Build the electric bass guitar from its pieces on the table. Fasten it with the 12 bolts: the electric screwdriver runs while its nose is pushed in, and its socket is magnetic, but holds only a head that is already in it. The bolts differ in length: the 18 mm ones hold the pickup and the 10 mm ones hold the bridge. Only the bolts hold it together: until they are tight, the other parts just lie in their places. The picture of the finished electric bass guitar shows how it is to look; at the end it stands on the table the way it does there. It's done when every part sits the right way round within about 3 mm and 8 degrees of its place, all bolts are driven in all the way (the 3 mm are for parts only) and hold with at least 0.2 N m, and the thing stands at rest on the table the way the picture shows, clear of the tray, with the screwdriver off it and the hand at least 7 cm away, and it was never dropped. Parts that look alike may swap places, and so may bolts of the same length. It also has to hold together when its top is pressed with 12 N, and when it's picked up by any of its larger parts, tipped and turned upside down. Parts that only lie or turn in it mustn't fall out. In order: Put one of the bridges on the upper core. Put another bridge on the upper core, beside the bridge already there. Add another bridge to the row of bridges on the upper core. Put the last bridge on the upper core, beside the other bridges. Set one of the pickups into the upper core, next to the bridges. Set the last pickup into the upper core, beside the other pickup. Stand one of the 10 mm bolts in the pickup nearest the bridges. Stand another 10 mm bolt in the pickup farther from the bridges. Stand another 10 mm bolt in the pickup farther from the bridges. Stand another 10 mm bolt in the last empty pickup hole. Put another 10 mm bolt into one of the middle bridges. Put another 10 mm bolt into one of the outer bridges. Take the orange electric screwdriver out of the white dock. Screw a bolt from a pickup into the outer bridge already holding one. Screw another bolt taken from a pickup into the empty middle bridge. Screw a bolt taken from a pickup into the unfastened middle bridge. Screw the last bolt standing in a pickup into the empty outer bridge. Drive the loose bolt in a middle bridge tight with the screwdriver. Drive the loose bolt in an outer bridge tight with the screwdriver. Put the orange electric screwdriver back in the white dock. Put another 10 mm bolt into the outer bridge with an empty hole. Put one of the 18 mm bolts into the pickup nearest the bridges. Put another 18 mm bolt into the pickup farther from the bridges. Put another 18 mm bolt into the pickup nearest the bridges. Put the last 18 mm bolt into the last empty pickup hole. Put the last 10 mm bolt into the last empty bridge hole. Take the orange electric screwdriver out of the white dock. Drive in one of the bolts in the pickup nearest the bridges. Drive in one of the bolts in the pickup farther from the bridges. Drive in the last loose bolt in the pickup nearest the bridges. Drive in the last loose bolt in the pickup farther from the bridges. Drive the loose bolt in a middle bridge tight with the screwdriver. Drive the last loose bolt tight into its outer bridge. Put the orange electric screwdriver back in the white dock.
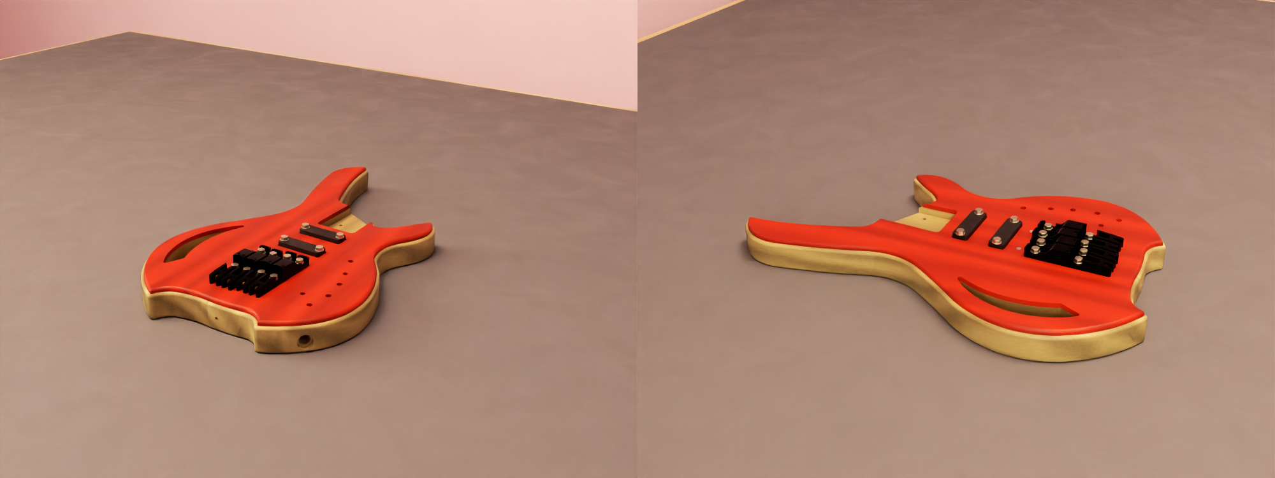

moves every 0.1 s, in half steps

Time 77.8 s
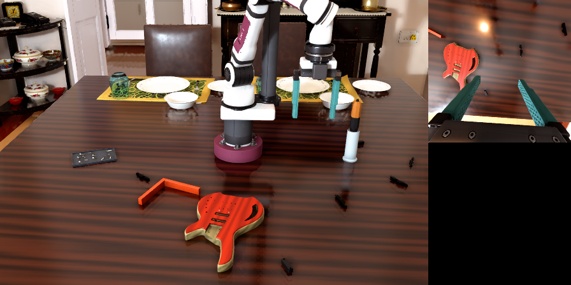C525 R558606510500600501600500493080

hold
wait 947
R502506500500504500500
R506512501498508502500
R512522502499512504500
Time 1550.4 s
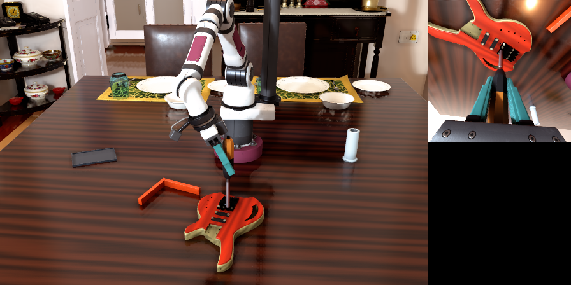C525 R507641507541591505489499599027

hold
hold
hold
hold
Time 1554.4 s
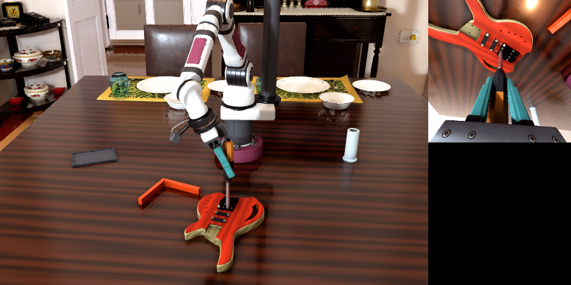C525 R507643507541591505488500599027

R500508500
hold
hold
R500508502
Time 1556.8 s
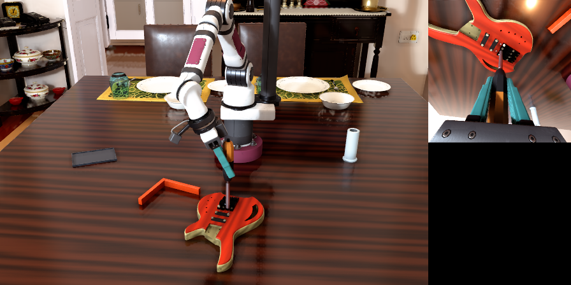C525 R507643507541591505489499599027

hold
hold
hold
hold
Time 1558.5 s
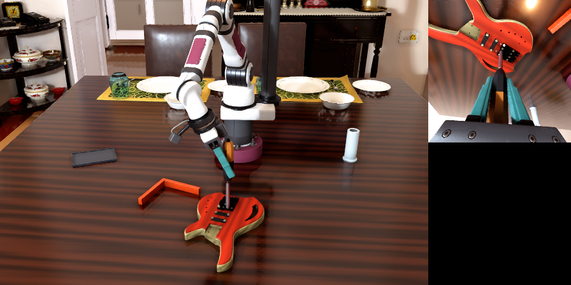C525 R507643507541591505489499599027

R500504502
R498500502
R498498500500496502500
R498498500500492502500
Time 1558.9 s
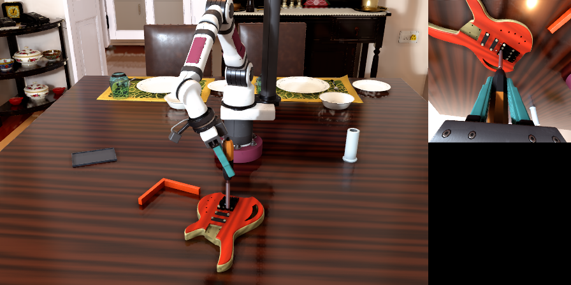C525 R507642507541591505488499599027

R500498500
R500496500
R498490500
R498486500500502500500
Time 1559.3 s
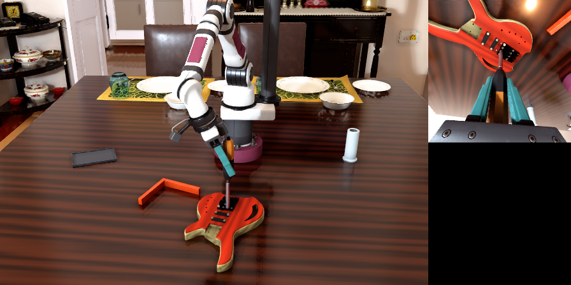C525 R507642507541591507486499599027

R498484500
R500484500500504500500
R500486500500504500500
R500490500500504500500
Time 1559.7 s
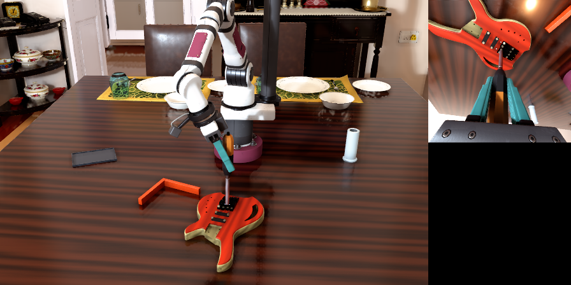C525 R507639507540591505488500599027

hold
hold
hold
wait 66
R500500500500500498500
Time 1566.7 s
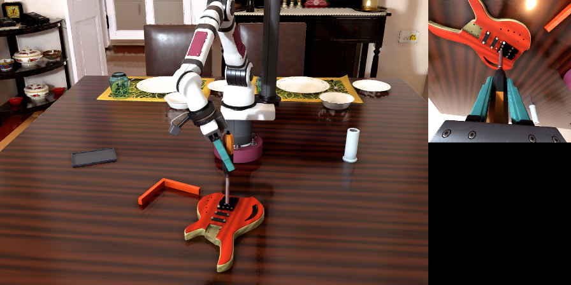C525 R507638507541591505489500599027

R494500501
R486498500
R478498501502500498500
R472500502
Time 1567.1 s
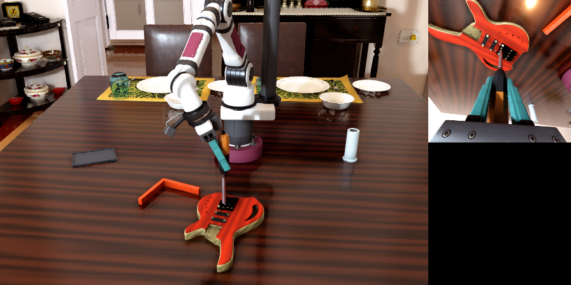C525 R504638508542590506489499599027

R476502501
R482504501
R490506501
R496506501
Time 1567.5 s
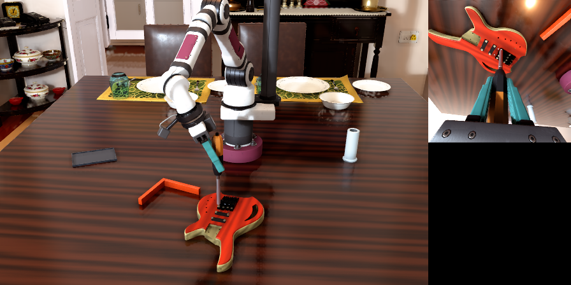C525 R501640508542590506489499599027

R500506500
R500506500
R500508500
R500506500
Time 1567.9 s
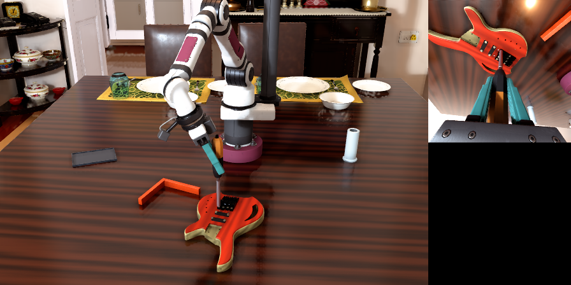C525 R501641508543590506489499599027

R502508500
R502510500500500500500
R500508500
hold
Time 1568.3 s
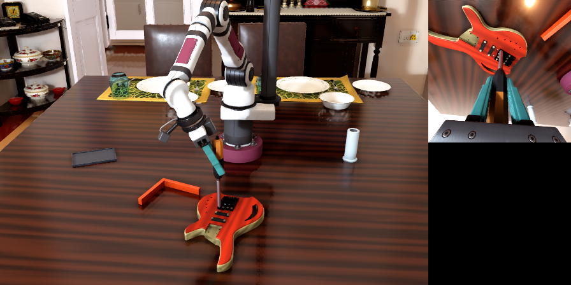C525 R501642508543590506489498599027

hold
R502504500
hold
R502504500
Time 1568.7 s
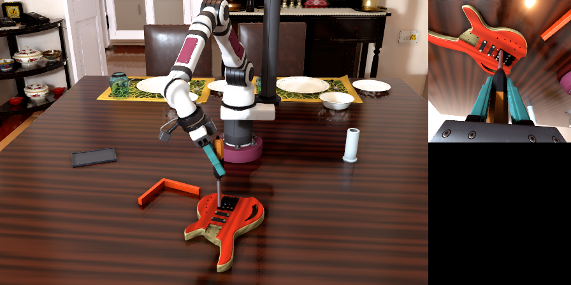C525 R501642508543590506489498599027

R502506502
hold
hold
hold
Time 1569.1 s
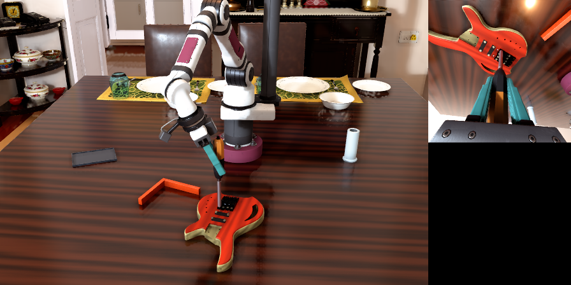C525 R501642508542590506489499599027

R502498500
R502494500
hold
hold
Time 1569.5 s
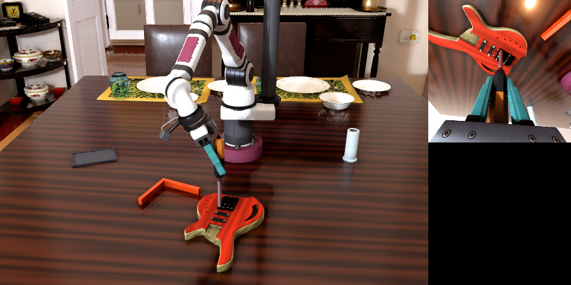C525 R501642508542591506489499599027

R500496500
hold
hold
hold
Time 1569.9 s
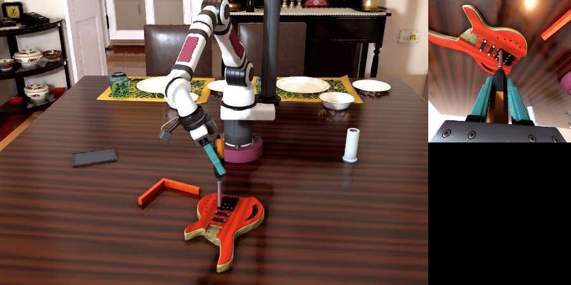C525 R501641508542591506489499599027

hold
hold
hold
hold
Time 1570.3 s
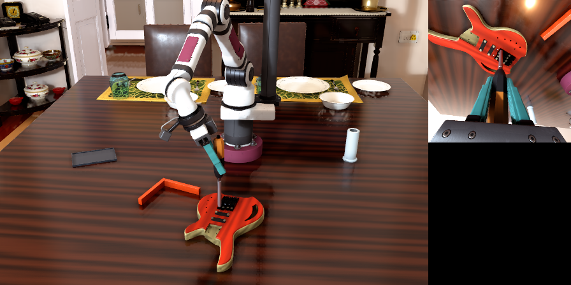C525 R501641508542590506489499599027

hold
hold
hold
hold
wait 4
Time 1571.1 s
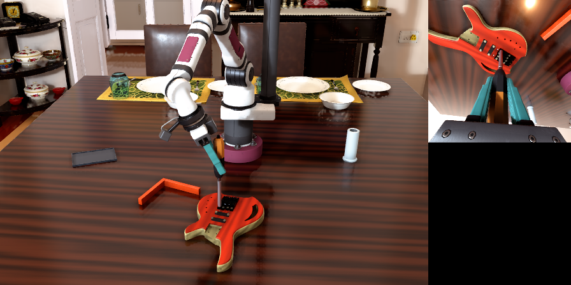C525 R501641508542590506489499599027

hold
hold
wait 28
R500500500
R500504500
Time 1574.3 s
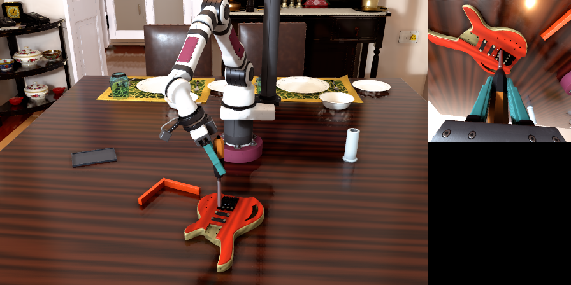C525 R501642508542591506489499599027

R500506500
R500510500
R500512500
hold
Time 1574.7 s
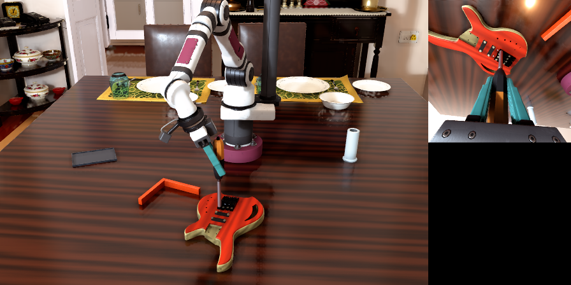C525 R501642508542590506489499599027

R502508502
hold
hold
hold
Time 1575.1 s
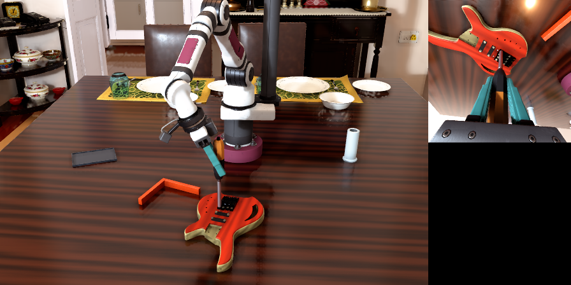C525 R501643508542591506489499599027

hold
hold
hold
R500508500
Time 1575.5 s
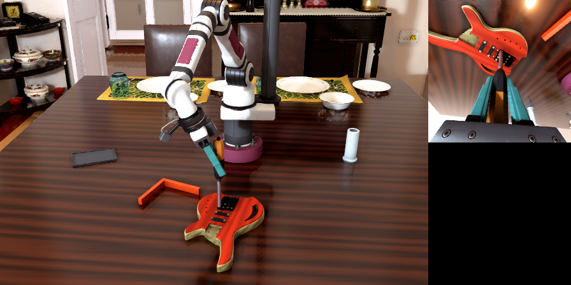C525 R501643508542591506489499599027

hold
hold
hold
hold
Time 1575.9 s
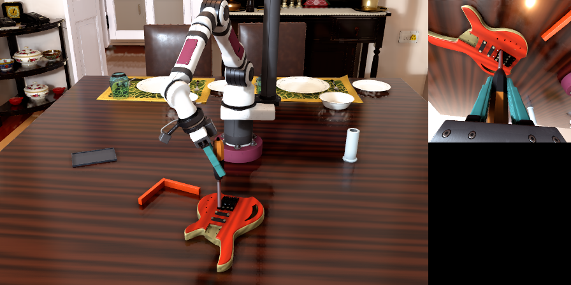C525 R501643508542590506489499599027

hold
R502508502
hold
hold
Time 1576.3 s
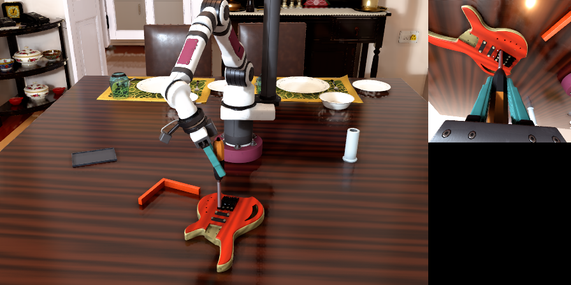C525 R501643508542590506489499599027

hold
hold
hold
R500508500
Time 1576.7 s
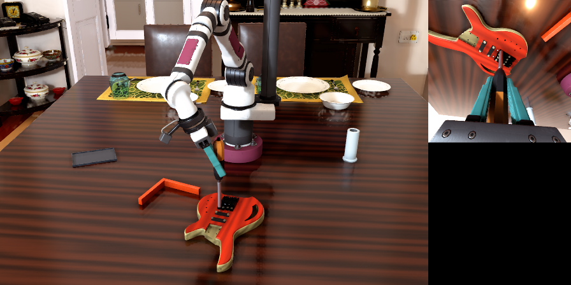C525 R501643508542591506488499599027

hold
hold
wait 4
R502508500
hold
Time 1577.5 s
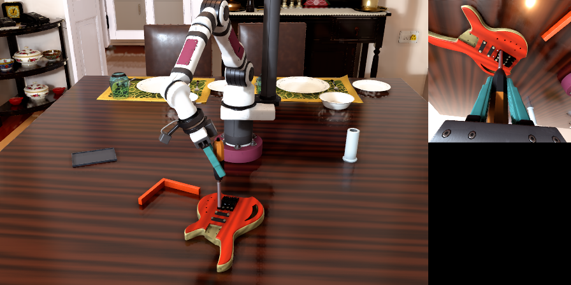C525 R501643508542590506489499599027

hold
hold
R500510502
hold
